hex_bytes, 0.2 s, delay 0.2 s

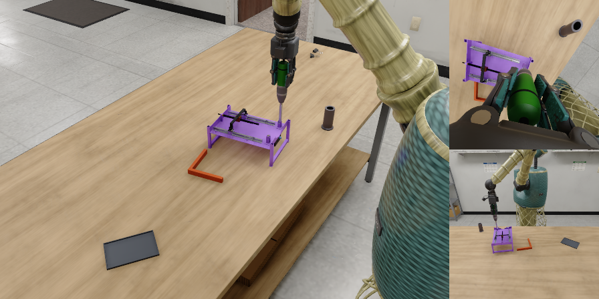R 179 670 1269, 0 100 0, 89 0 -46, 35. Base. Camera 946, -2 61 79, 100 3 0

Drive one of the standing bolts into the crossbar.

7F780080B800800800C5F800800800
